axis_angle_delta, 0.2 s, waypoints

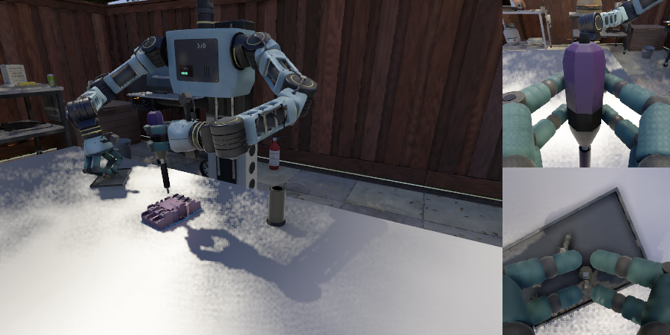R 445 -117 12, -6 26 -96, 98 22 0, 6, tips 19 -11 109, 19 11 109, -19 12 109, -19 -12 109. L 508 200 206, -10 -99 -12, -100 10 0, 27, tips 18 20 130, 19 -23 131, -19 -23 131, -19 20 130. Base. Camera 998 734 375, -82 -47 -34, -50 87 1

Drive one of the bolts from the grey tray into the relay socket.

right position: 0.0 0.0 0.0; gripper: 0.6; thumb: 0.0 0.0 0.0; index: 0.0 0.0 0.0; middle: 0.0 0.0 0.0; ring: 0.0 0.0 0.0
left position: 2.1 6.1 0.3; rotation: -0.64 -0.01 0.77 17.3; gripper: 1.2; thumb: 0.0 -2.3 -0.9; index: 0.0 3.7 -1.8; middle: 0.0 4.0 -2.5; ring: 0.0 -3.9 -2.5
base: 0.0 0.0 0.0
